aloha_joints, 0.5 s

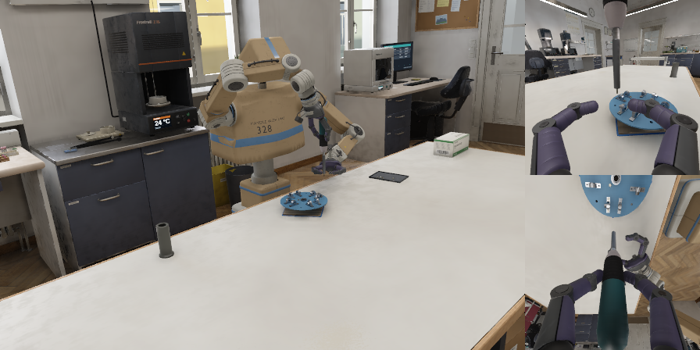R joints 131 13 -107 81 -60 42 -3, 440 -47 265, 4 38 -92, -100 10 0, 24, tips 0 -19 145, 0 21 145. L joints 42 34 -86 110 23 -10 131, 426 -14 109, 58 -81 1, -81 -58 0, 39, tips 0 29 131, 0 -27 131. Torso joints 395. Base. Camera 1536 -1215 643, -75 59 -31, 63 77 -7
[0.736, 0.601, -1.500, 1.928, 0.409, -0.166, 2.291, 0.31, 0.000, 0.029, 0.131, 0.000, -0.027, 0.131, 2.288, 0.219, -1.871, 1.420, -1.048, 0.733, -0.046, 0.19, 0.000, -0.019, 0.145, 0.000, 0.021, 0.145, 0.395, 0.000, 0.000, 0.000]

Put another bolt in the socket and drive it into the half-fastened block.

[0.813, 0.356, -1.504, 1.893, 0.311, -0.312, 2.292, 0.35, 0.000, 0.030, 0.130, 0.000, -0.030, 0.131, 2.316, 0.565, -1.857, 1.752, -1.106, 0.623, 0.034, 0.07, 0.000, 0.008, 0.132, 0.000, -0.020, 0.123, 0.394, 0.000, 0.000, 0.000]
